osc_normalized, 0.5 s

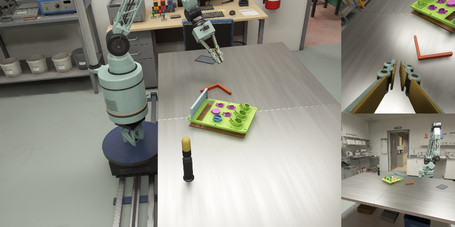R 320 -560 892, -20 -65 -73, -76 58 -30, 10. Base. Camera -1257 -1310 1708, 66 49 -57, 55 -83 -9

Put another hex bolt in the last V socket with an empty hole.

[0.543, 0.449, -0.105, -0.196, 0.270, 0.366, 0.88, 0.000, 0.000, 0.000]
